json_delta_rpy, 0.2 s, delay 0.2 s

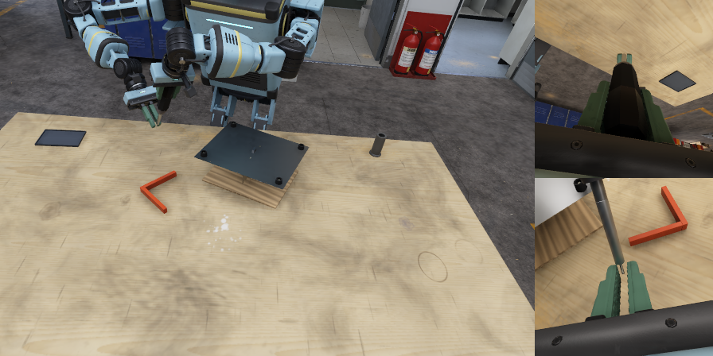R 462 -154 140, 45 64 -62, 82 -58 0, 10. L 520 -70 295, -29 -41 -86, 69 -72 10, 33. Base. Camera 1400 411 837, -75 -13 -65, -25 96 10

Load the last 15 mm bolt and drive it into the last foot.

{"right": {"position": {"x": -2.8, "y": -3.5, "z": 4.5}, "rotation": {"roll": -0.3, "pitch": 0.4, "yaw": 0.0}}, "left": {"position": {"x": 2.4, "y": 4.4, "z": 6.2}, "rotation": {"roll": 0.2, "pitch": -0.1, "yaw": -0.5}, "grip": 0.00}}
